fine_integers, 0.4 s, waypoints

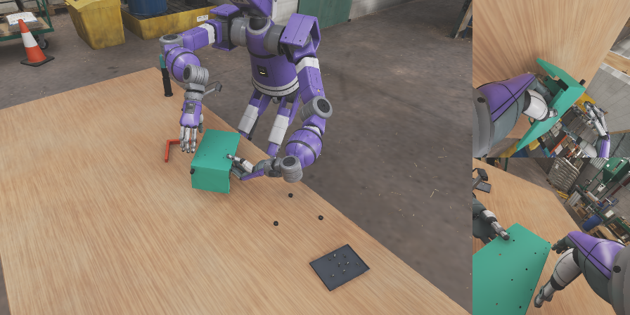R 632 65 176, 0 1 -100, 93 37 0, 96, tips 15 -12 123, 21 106 124, 4 106 125, -13 107 122. L 611 194 134, 2 -93 36, -25 34 91, 0, tips 16 -42 124, 22 -53 125, 5 -52 125, -12 -46 120. Base. Camera 1291 673 845, -63 -42 -65, -55 84 0
63162,6514,17620,-17586,-25956,-89,9600,1498,-1202,12307,2110,10569,12422,397,10623,12529,-1252,10672,12161,61109,19376,13358,12021,-1417,2350,0,1606,-4209,12434,2219,-5324,12459,523,-5167,12549,-1220,-4614,12014,0,0,0

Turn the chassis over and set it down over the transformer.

63133,6552,17568,-17671,-25859,-82,9600,1493,-1193,12310,2112,10562,12425,393,10616,12531,-1256,10666,12164,61125,19362,13590,11918,-1433,2374,0,1630,-7700,10525,1908,-3228,11361,488,-4083,11951,-1206,-4322,11822,-2,-4,-3
